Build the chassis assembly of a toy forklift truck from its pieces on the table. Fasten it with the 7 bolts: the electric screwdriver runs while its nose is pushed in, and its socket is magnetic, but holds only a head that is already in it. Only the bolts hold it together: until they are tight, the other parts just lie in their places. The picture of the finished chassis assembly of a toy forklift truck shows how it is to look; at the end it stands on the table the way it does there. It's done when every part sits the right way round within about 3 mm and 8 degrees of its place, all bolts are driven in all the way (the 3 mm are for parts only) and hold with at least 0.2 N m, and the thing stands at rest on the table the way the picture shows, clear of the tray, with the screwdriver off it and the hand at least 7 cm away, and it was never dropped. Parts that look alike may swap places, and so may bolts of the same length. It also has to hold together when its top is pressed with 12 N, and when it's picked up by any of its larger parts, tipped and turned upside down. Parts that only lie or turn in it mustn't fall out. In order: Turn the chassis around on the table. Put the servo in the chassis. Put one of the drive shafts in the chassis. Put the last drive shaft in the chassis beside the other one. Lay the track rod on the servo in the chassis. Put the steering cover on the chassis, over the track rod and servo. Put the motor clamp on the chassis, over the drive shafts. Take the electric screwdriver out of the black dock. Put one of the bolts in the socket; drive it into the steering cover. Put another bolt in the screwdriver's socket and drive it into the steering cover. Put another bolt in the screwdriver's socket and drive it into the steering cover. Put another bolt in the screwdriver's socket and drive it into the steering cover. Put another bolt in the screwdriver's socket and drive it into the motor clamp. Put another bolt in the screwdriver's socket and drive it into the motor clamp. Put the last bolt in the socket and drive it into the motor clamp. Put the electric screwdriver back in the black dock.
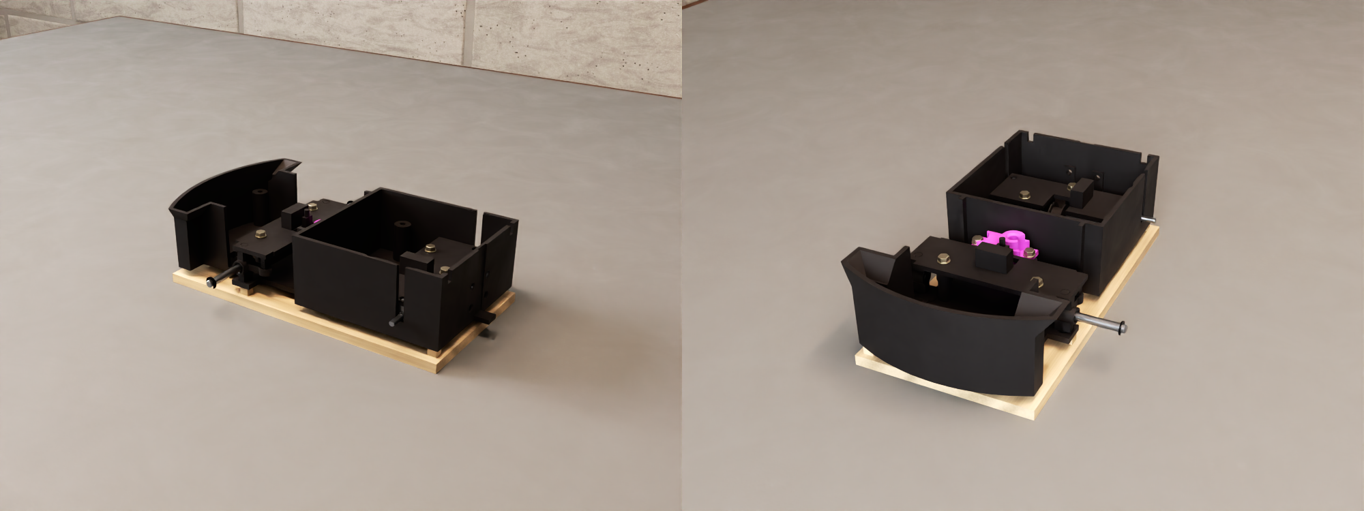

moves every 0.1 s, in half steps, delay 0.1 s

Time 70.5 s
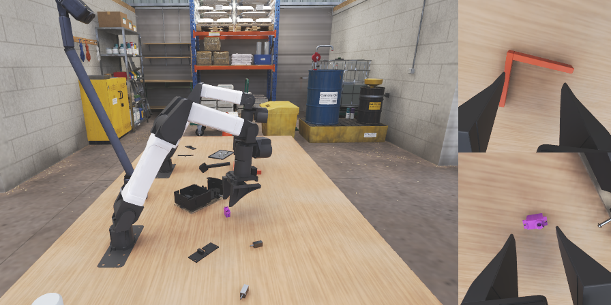C517 R498610469489599497467499594055 L506599578500600498498502600075

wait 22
R503520497
hold
hold
hold
R504524498496496502500
R506532504498502501500
R508542508500508500500
R505554507
R498562505499510503500
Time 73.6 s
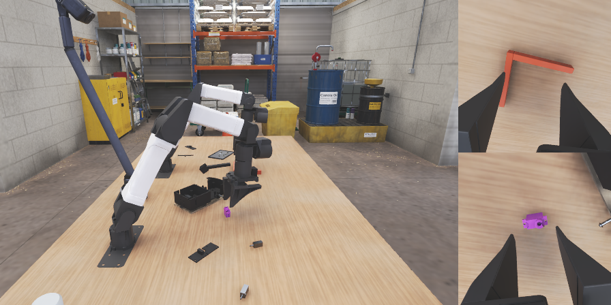C517 R499611470490599498468499595055 L506599578500600498498502600075

R495560504498508505500
R493554505
R495544504
R495536504500504504500
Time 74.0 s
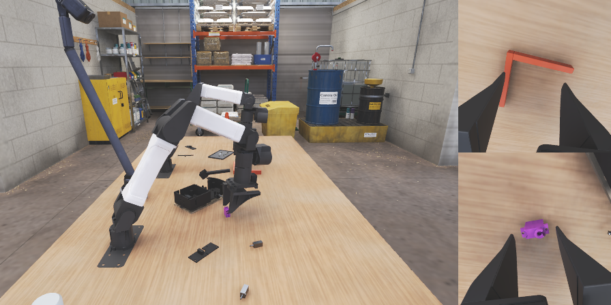C517 R498617470488599497470499595055 L506599578500600498498502600075

hold
hold
R498524505
hold
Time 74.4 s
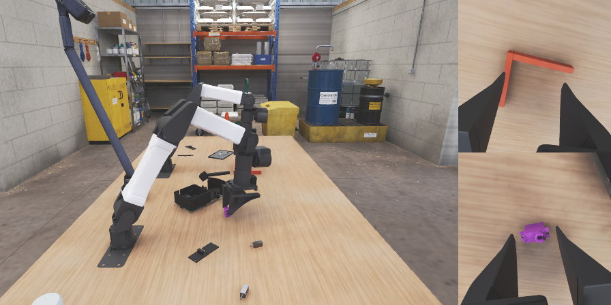C517 R497618469488599497470499595055 L506599578500600498498502600075

hold
hold
hold
R498522505
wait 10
R498522505501504502495
R500512504500502500500
R503502503499500498495
R503496501
